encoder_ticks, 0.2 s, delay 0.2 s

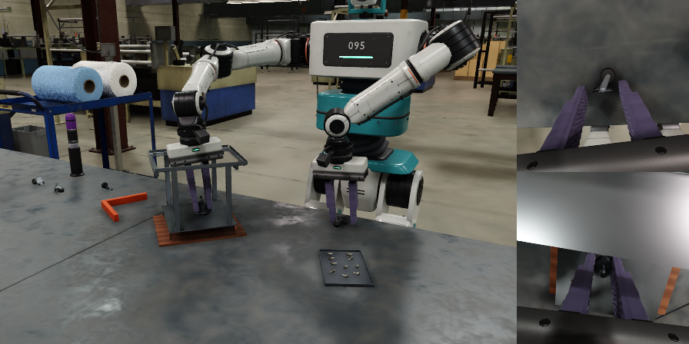R joints 85 25 -107 50 -75 75 -24, 590 -239 58, -7 7 -100, 72 -68 -10, 22. L joints 96 10 -128 90 -75 59 74, 401 71 17, -14 7 -99, 5 -100 -8, 43. Torso joints 367. Base. Camera 1436 398 459, -84 -47 -29, -49 87 0
3019,2333,828,2613,1191,2900,1773,22,3138,2166,591,3071,1197,2724,2890,43,367,0,0,2048

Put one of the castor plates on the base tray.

3032,2350,808,2680,1152,2865,1830,1,3137,2166,592,3069,1198,2725,2889,43,367,0,0,2048
